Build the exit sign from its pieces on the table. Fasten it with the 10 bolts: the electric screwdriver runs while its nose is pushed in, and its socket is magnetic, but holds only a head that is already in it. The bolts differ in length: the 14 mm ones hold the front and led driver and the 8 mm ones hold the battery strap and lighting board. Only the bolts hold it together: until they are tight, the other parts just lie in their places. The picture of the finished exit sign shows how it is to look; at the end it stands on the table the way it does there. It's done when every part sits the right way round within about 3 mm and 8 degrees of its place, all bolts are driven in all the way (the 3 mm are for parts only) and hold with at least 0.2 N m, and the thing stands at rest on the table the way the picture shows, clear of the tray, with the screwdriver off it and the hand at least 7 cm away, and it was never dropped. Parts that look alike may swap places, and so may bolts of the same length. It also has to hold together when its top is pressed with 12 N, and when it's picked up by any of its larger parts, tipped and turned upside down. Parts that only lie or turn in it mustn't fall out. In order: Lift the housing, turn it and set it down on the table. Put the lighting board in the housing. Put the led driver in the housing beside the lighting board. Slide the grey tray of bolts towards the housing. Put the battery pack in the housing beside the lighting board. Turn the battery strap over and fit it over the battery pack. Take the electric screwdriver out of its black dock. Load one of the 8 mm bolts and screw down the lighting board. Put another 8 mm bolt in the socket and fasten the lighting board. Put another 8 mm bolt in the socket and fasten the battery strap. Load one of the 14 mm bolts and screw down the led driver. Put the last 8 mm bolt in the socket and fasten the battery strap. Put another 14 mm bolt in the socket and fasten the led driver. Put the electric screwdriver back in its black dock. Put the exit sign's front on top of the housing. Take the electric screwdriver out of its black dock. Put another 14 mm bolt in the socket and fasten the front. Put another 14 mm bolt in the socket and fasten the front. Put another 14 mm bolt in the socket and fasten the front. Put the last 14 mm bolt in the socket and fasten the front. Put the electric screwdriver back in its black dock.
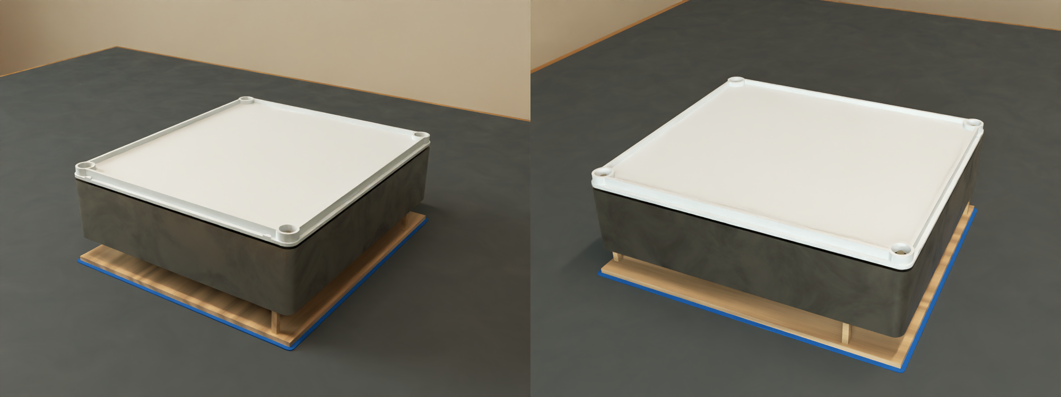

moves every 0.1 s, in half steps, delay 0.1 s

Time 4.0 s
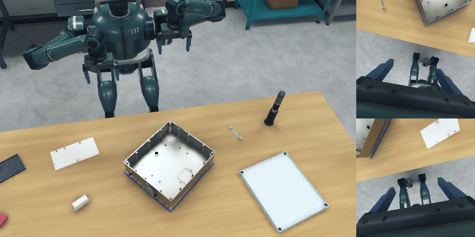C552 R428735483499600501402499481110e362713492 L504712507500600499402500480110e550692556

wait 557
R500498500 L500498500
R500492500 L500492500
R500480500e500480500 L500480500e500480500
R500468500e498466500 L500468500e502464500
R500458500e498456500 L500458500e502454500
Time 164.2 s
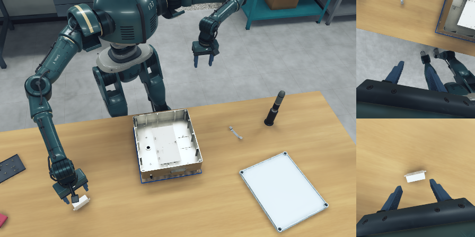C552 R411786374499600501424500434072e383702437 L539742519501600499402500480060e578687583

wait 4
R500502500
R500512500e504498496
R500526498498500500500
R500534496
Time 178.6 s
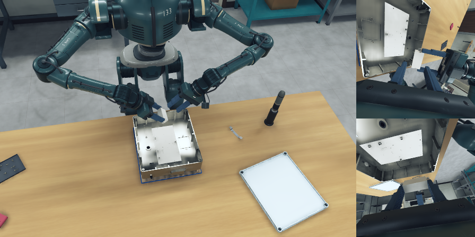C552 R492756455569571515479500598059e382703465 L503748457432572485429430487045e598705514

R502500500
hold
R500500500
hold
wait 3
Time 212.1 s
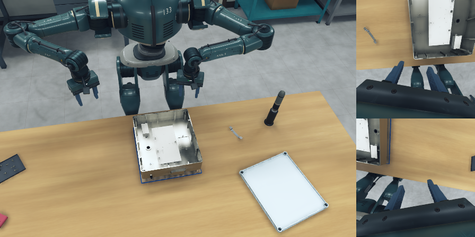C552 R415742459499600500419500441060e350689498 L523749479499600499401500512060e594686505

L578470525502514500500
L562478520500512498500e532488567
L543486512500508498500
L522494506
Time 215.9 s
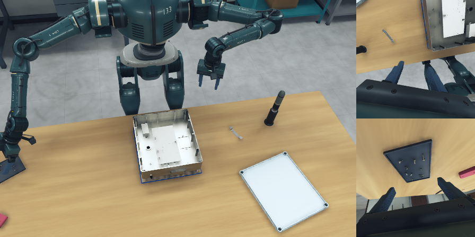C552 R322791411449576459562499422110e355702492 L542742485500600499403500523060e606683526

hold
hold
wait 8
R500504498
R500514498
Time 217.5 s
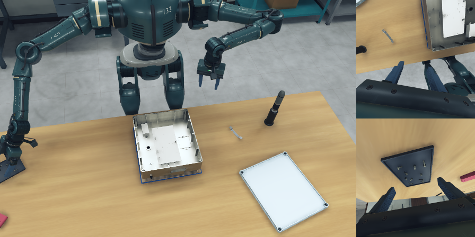C552 R322796410449576459562499422110e358705490 L542742485500600499403500523060e606683526

R502516498
R500508500500500498500
R500502500
hold
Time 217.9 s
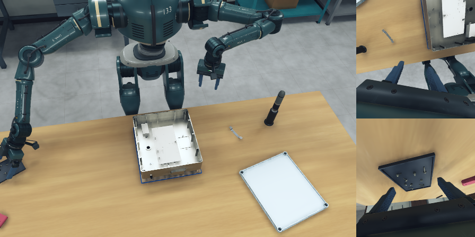C552 R322800410450576459562499422110e360708488 L542742485500600499403500523060e606683526

hold
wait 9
R500504500
R500512498
R500518498
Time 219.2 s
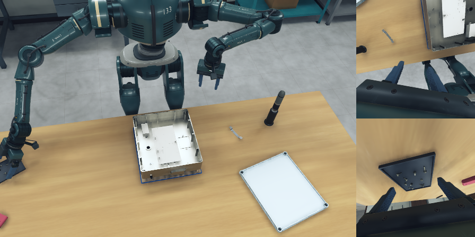C552 R322800410450576459562499422110e360708488 L542742485500600499403500523060e606683526

R502518500
R500512502
hold
hold
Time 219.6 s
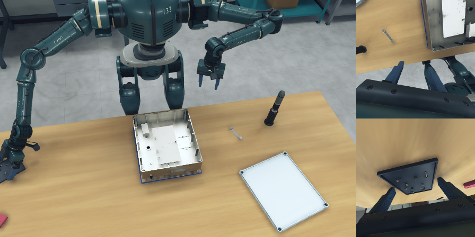C552 R322803410450576459562499422110e361710487 L542742485500600499403500523060e606683526

R500500500500500500460
R500500500500500500460
R500500500500500500460
R500500500500500500460
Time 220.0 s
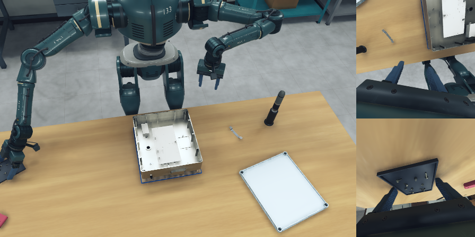C552 R322803410450576459562499422099e361711487 L542742485500600499403500523060e606683526

R500500498500500500490
R500500498500500500490
R500500498500500500490
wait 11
R502498498
R504492498
R510488501
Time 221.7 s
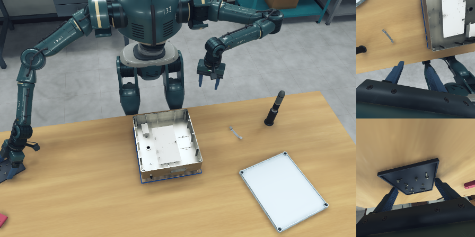C552 R322803410450576459562499422096e361711487 L542742485500600499403500523060e606683526

R518488504
R524488504e494484501
R526492506
R529488509
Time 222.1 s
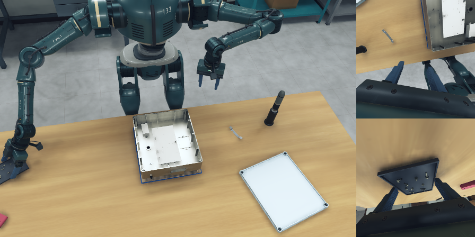C552 R326802411450577460562499422096e360709487 L542742485500600499403500523060e606683526

R535490511
R545490510
R557494515
R565494518
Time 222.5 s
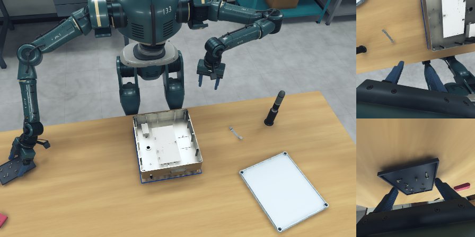C552 R335802413450577460562499422096e359707489 L542742485500600499403500523060e606683526

R569496518
R567496518
R567496518
R569496518
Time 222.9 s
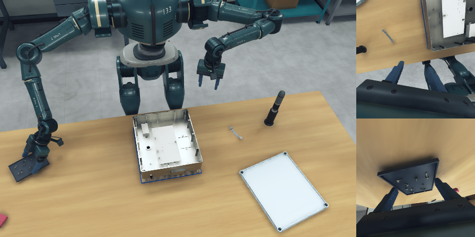C552 R349802417450577459562499422096e358706489 L542742485500600499403500523060e606683526

R570496521
R570496521
R569496518e514506483
R569496516
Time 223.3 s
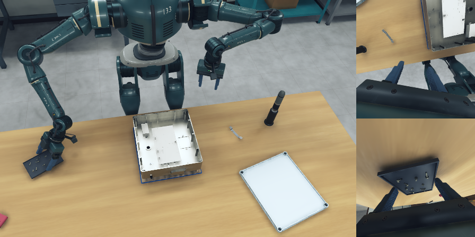C552 R363802421450577460562499422096e359707488 L542742485500600499403500523060e606683526

R567496516
R567496518
R566494520
R568494520
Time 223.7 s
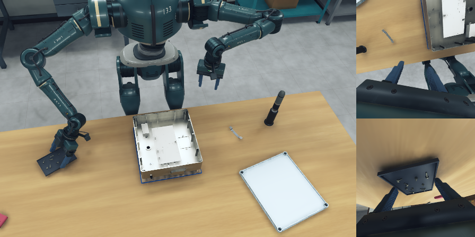C552 R375802424450577459562499422096e362709485 L542742485500600499403500523060e606683526

R568492520
R568492520
R568494520e528514475
R568496520
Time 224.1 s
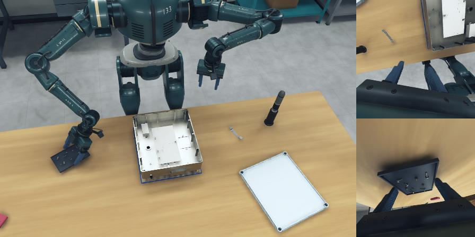C552 R390801428450577459562499422096e366712482 L542742485500600499403500523060e606683526

R571494519
R570496521
R569496518
R567496518
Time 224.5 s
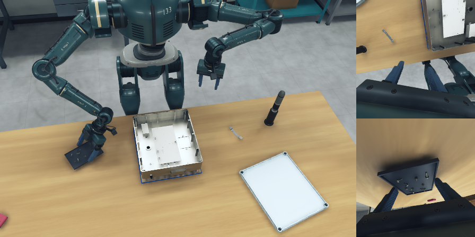C552 R404801432450577459562499422096e373716477 L542742485500600499403500523060e606683526

R565496516
R559496516
R543494512
R531494509
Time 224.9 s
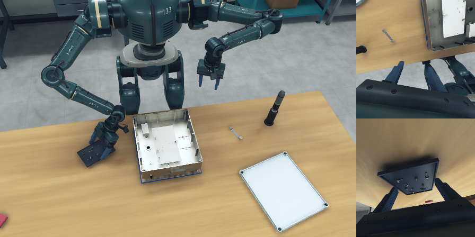C552 R419801436450577459562499422096e381721473 L542742485500600499403500523060e606683526

R527496509
R528498507
R526500506
R520500506
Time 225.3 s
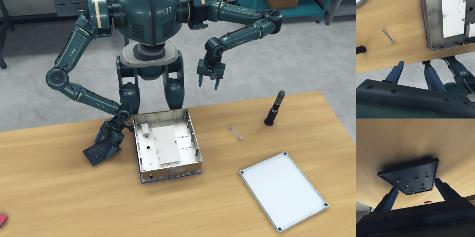C552 R424802437450577459562499422096e386723472 L542742485500600499403500523060e606683526

R512502505
R504502500
R502500500
hold
